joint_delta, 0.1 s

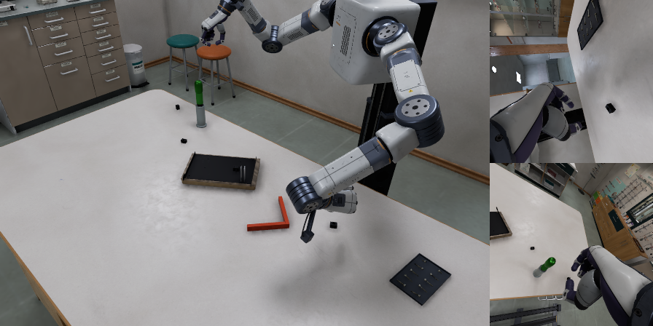R joints 41 41 -11 113 48 -103 17, 549 -300 340, 0 0 -100, 99 17 0, 9, tips 17 30 106, 18 65 108, 6 44 74, -10 40 66, -21 39 59. L joints 54 73 -84 72 110 -115 139, 293 477 120, -29 -71 -64, 93 -37 0, 20, tips 15 -23 124, 16 -71 125, 6 -44 74, -10 -40 66, -21 -39 59. Torso joints 747. Base. Camera 718 1217 856, -16 -79 -59, -98 19 0

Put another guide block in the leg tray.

R500500500500500500500501t500500500i500500500m500500500r500501500l500499500 L499499500499500501499499t500500500i500500500m500500499r500500499l500500500 B500500500
